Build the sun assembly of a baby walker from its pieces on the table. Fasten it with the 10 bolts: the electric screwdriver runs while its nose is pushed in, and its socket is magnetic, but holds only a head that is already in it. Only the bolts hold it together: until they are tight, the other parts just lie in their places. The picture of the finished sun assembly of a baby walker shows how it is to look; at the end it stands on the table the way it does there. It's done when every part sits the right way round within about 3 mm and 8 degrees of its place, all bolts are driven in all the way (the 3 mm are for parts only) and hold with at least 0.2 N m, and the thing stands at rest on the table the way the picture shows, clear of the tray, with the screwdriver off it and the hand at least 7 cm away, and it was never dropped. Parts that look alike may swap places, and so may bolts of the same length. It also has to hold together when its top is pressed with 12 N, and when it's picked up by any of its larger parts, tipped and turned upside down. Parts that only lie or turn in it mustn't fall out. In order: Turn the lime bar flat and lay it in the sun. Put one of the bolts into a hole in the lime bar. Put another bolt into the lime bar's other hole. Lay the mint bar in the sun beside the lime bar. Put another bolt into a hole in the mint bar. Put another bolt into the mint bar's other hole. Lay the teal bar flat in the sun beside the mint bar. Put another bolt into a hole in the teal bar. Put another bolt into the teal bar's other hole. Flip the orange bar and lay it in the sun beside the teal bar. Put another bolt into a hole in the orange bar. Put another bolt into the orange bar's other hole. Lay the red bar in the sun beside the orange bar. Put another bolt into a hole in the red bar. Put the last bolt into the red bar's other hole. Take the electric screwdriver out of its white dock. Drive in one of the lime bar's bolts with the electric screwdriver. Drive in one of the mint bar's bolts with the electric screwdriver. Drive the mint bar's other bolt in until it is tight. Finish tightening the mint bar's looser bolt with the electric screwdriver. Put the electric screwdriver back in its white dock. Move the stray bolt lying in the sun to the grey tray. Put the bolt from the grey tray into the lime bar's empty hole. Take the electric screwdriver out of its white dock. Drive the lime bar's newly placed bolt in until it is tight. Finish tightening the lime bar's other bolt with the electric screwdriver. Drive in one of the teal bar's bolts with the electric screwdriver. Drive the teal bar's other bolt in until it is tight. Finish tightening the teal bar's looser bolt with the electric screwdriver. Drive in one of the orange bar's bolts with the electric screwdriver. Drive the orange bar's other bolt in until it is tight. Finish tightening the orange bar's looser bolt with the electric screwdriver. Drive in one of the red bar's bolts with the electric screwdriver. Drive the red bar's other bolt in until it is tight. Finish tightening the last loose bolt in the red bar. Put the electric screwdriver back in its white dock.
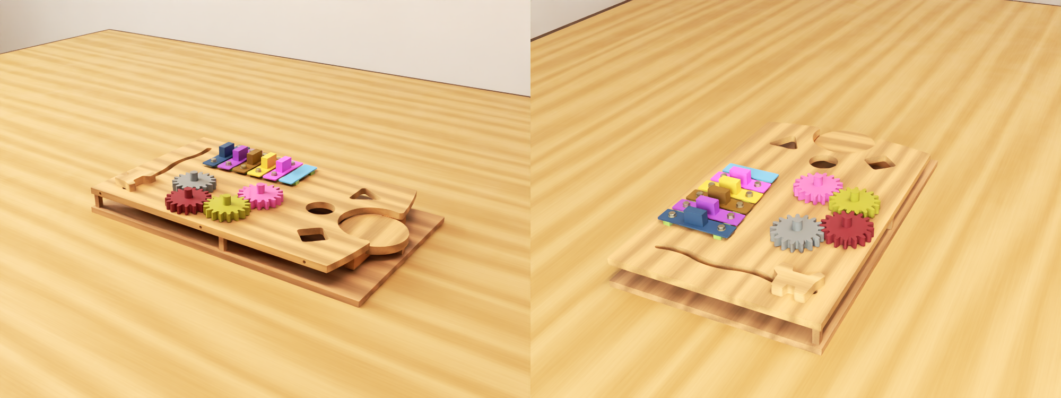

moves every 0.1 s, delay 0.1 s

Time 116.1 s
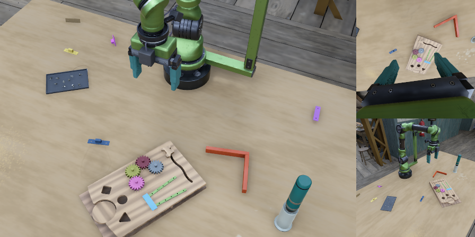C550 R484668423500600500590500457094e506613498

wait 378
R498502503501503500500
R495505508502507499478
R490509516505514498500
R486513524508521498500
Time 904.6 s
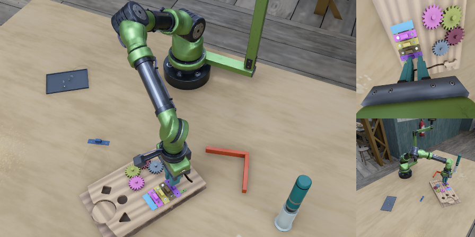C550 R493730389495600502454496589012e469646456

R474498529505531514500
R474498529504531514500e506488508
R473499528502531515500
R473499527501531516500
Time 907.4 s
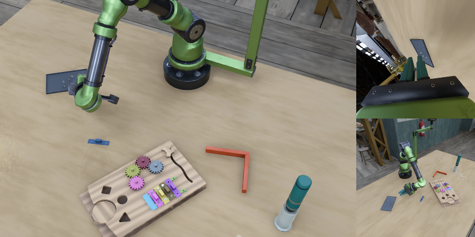C550 R420724478471552580485580442012e464635474

R475502529489519526500
R476503529488519527500
R476503529488519527500
R477502529488518526500
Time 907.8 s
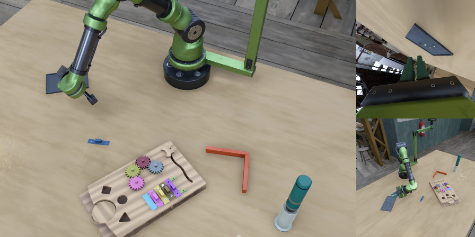C550 R409725491474554580439555443012e460635480

R479502526489516523500e492499518
R481501522490514520500
R485501517492511515500
R490501512495507511500
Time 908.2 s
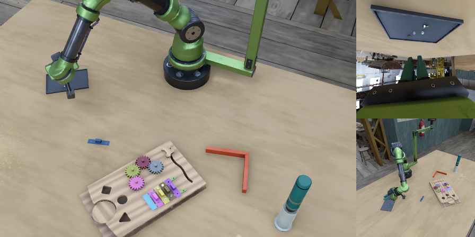C550 R399726504474558577411518457012e457635487

R494501507497504507500
R497501505498503504500
R498501502
R499500500
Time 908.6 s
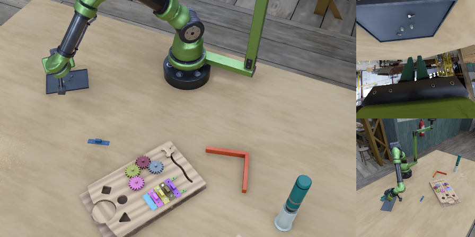C550 R395727509473559576406500467012e456635489

hold
hold
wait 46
R500501499
R501505496
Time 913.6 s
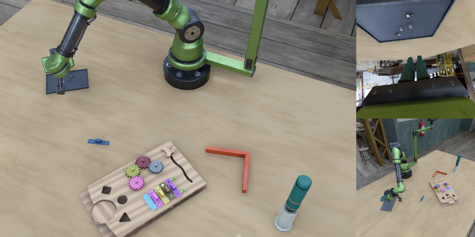C550 R395727509473559576406500467012e456635489

R502510491
R504516485
R506520482
R506520483
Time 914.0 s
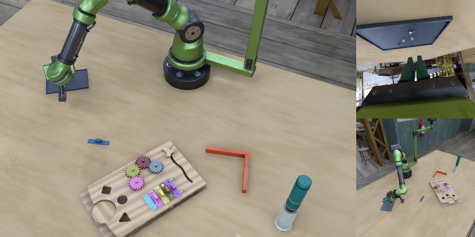C550 R396732504473559576406500467012e454638487

R504516487
R501512492
R500509497
R500506499
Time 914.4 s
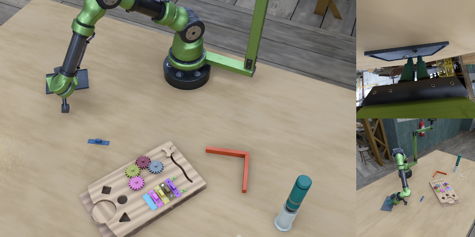C550 R398739499473559576406500467012e451643482

R500504500
hold
hold
hold
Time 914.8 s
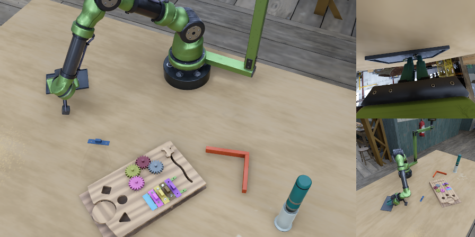C550 R398740499473559576406500467012e450644482

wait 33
R500501500500500500488
hold
hold
hold
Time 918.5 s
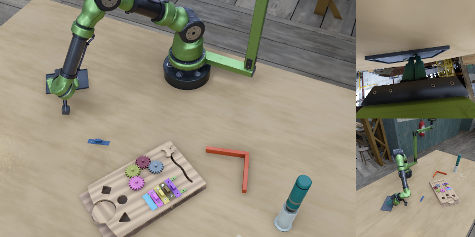C550 R398740499473559576406500467007e450644482

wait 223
R500497500
R500490500
R502483497500498497500e507489506
R506479491502493491500
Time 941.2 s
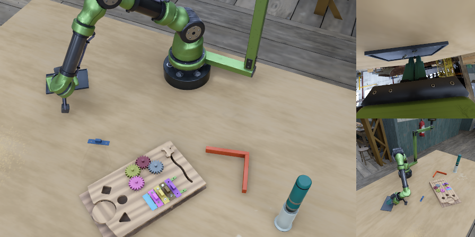C550 R398737499473559576406501466006e451643482

R511479484504487485500
R516483478505481479500
R519487476506478475500
R520490476507477474500
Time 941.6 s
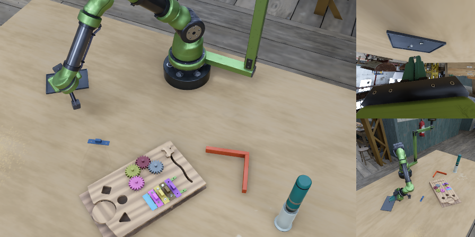C550 R403729491472563573420526446006e457636483

R521492476507476474500
R520494477507475475500
R520496477506475475500e508494501
R520498478506475475500
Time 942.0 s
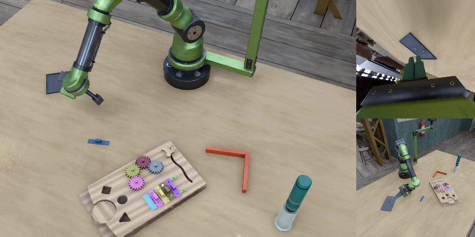C550 R412726480470567568461557427006e463631481

R520500478506475476500
R520502478506474477500
R520503478505473477500
R520503478505473478500
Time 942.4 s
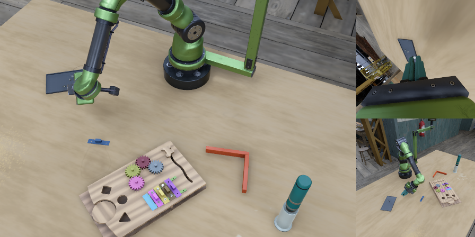C550 R420726471470572563508568427006e466629481

R519503478505472479500e502499501
R518504478505471479500
R518504478505471480500
R518503478505471481500
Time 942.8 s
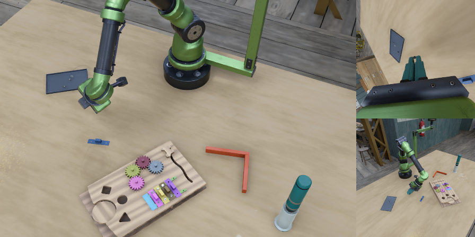C550 R429728460469578554563559451006e468629481

R518502478506470481500
R519501479506469482500
R519500479505469484500
R520500478505469484500e500500499
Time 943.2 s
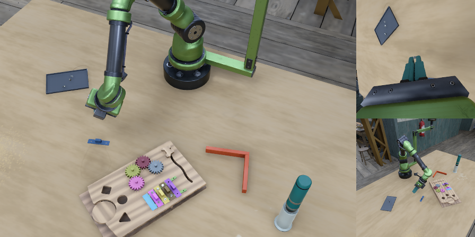C550 R437728450468583546591540492006e469628479

R520501478506469485500
R519501479506468486500
R519500479505467486500
R518499479505467487500
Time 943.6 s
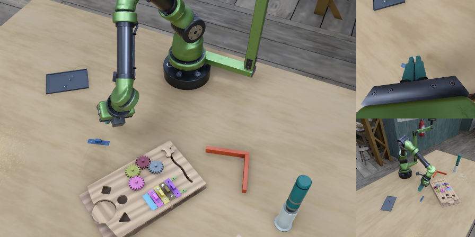C550 R446729440467587537590517541006e470628478

R518499479505467488500e499501499
R520500479504467488500
R519500480504467489500
R519500479504466490500
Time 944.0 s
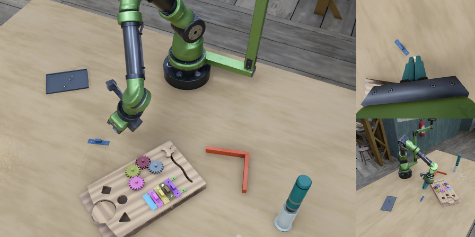C550 R455728430468591526559498580006e470628478

R519500478503466490500
R519499479503466490500e494504499
R520499479502466491500
R519500479501466492500
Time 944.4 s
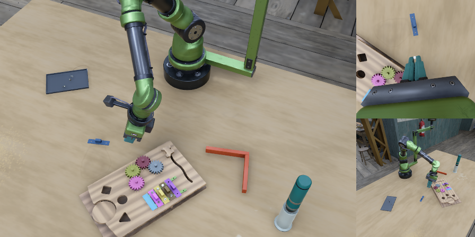C550 R463728421471595514510488599006e469630477

R519500479501465492500
R520501480501465493500
R520501480500465494500e491508497
R520500480499465494500
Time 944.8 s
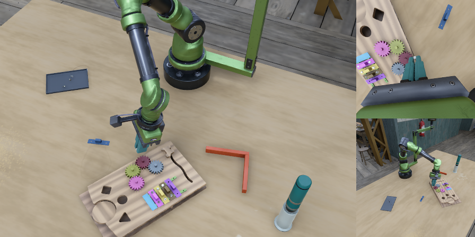C550 R472728411478597501456489589006e467631475

R519500481499465495500
R519500480498465496500
R519499479497464496500
R521498480496464497500e489512496
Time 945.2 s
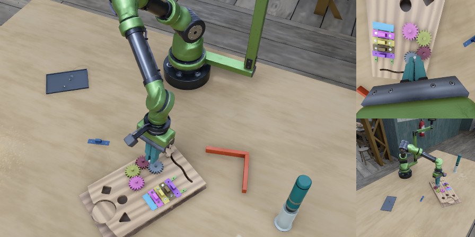C550 R480728404486599491420494559006e464635474

R520498481495467498500
R518498484495471498500
R515500488496478499500
R509505493497486500500
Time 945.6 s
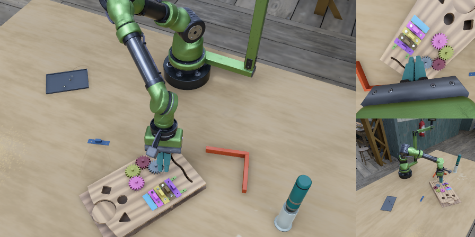C550 R489727395498598479400500509006e460640472

R504508497498493500500
R502507500
R501504500
R500502500500500500500
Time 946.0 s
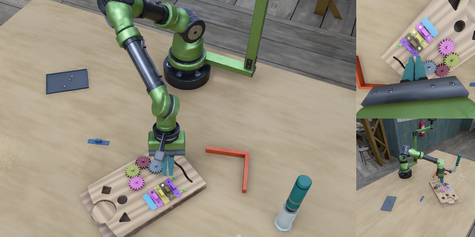C550 R491730393500597477400500499006e459642470

hold
R500500500
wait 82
R500501499
R500505498
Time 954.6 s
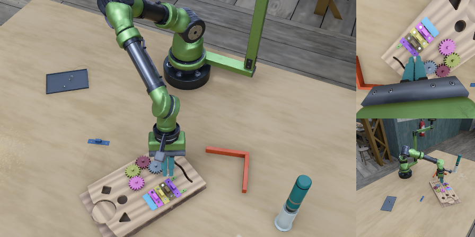C550 R491730393500597477400500499006e459642470

R500508497
R500508497
R501507498
R501506499
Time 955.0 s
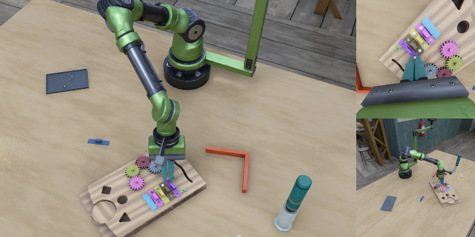C550 R491733392500597477400500499006e459644468

R500505500
R500504500
R500503500500499500500
hold
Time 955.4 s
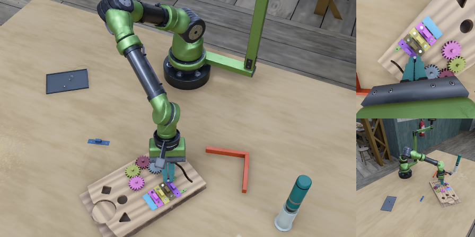C550 R491736392500597477400500499006e459645467

hold
hold
hold
hold
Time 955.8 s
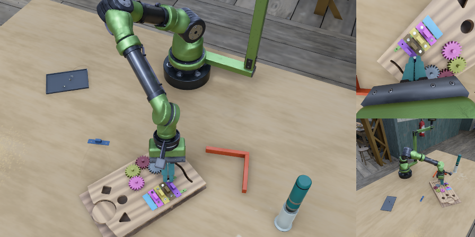C550 R491736392500597477400500498006e458645467

hold
hold
hold
hold
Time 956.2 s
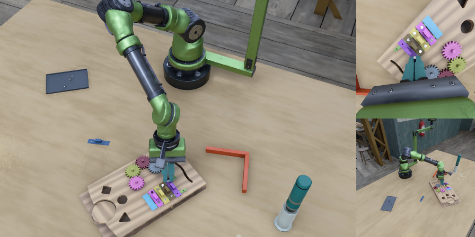C550 R491736392500597477400500498006e458645467

hold
hold
hold
hold
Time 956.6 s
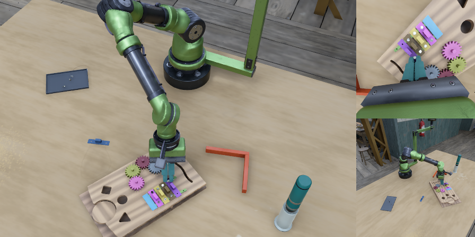C550 R491736392500597477400500498006e458645467

hold
hold
hold
hold
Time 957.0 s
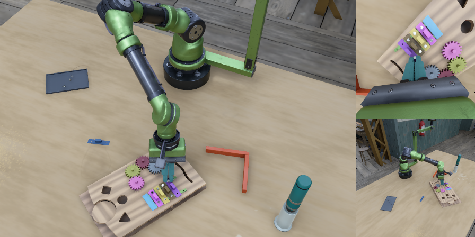C550 R491736392500597477400500498006e458645467

hold
hold
hold
hold
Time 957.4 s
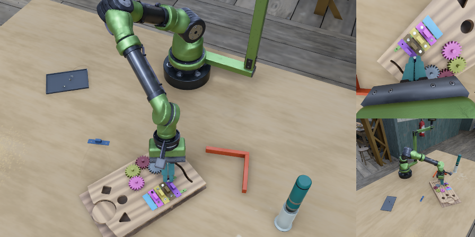C550 R491736392500597477400500498006e458645467

R500500500500500500514
R500500500500500500504
hold
hold
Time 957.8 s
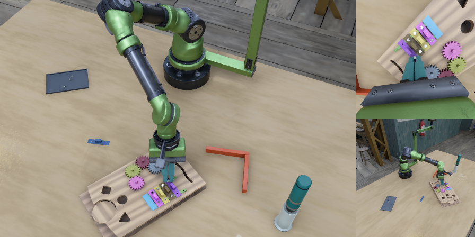C550 R491736392500597477400500498006e458645467

hold
hold
hold
hold
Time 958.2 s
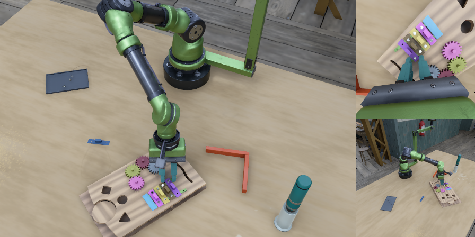C550 R491736392500597477400500498020e458645467

hold
hold
hold
hold
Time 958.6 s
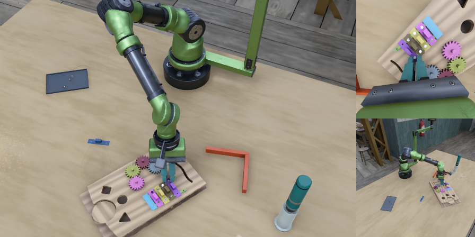C550 R491736392500597477400500498010e458645467

hold
hold
hold
hold
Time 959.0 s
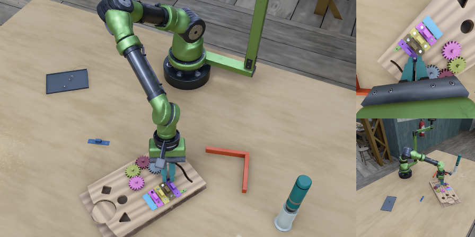C550 R491736392500597477400500498010e458645467

hold
hold
hold
hold
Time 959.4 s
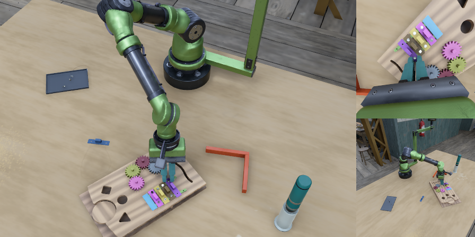C550 R491736392500597477400500498010e458645467

hold
hold
hold
hold
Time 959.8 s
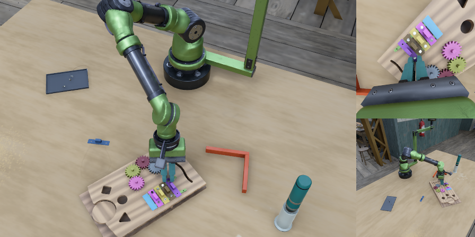C550 R491736392500597477400500498010e458645467

hold
hold
hold
hold
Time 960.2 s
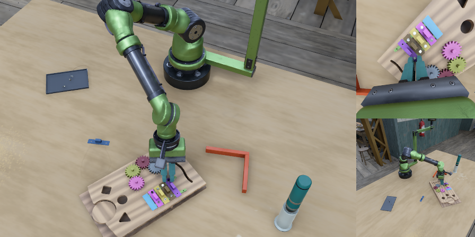C550 R491736392500597477400500498010e458645467

hold
hold
hold
hold
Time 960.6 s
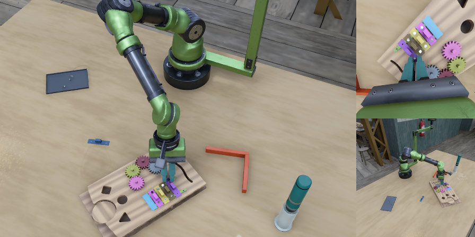C550 R491736392500597477400500498010e458645467

hold
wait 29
R500495500
R500488501501501500505
R495486505501508501500e502492507
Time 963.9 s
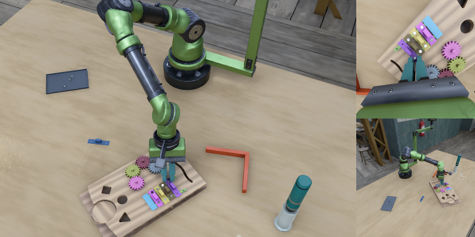C550 R491735392500597477400500498010e459645467

R489488512502517502500
R484492518503525503500
R479496521503531504497
R477499522502534505500
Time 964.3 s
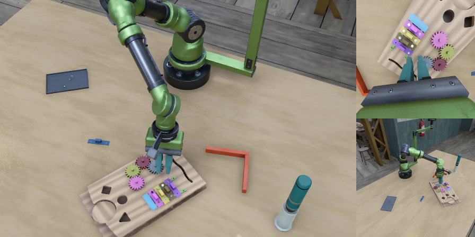C550 R487730397493598480402497522015e461639471

R476499522501535506500e510487507
R477499523500535506507
R477499524499535506500
R477498524498534506500
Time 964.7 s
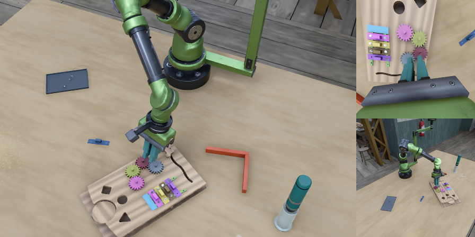C550 R477729407477597490428490568012e466633475

R478498524497534507500
R478499524497534508500e507494504
R479500523496534508500
R479500524495534508500
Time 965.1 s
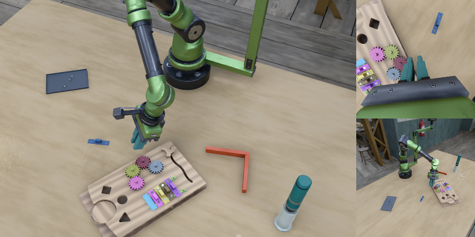C550 R467728418465593502473488596012e470628477

R479499525495534509500
R480500525494533510500
R480500524493533510500e500499502
R480500524493533510500
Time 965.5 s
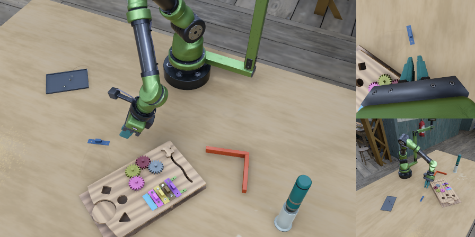C550 R458728427457589514520495598012e473626478

R480500525493532511500
R480499524492532512500
R480498524492532512500
R481497524492532513500e497500503
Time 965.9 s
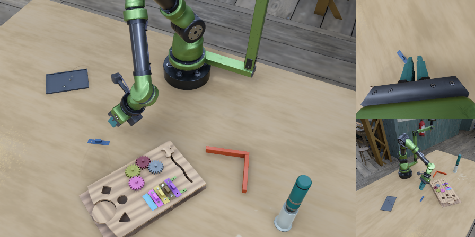C550 R448728440453584528568515572012e473626480

R481497524491531514500
R482498524491531514500
R483498525491531515500
R482498525491530516500
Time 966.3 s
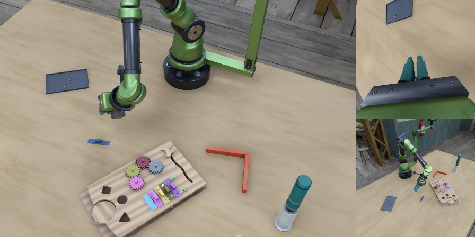C550 R440727451453578541588538529012e472626481

R482498525491530516500
R482499525491529516500e492503505
R483500525491529517500
R483500524491529518500
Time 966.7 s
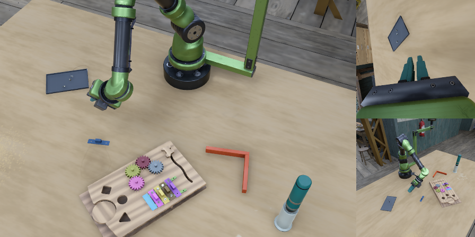C550 R432726462456573552578560482012e470626483

R483500524492529518500
R483499525492528519500
R484499525492528519500
R484499524492528520500
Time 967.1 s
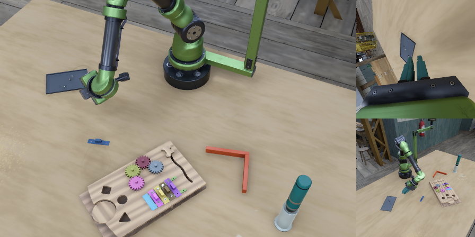C550 R425726474461569561543573446012e468627484

R484500524492527521500e491504507
R484500524492526521500
R483500523492526522500
R483500522493526522500
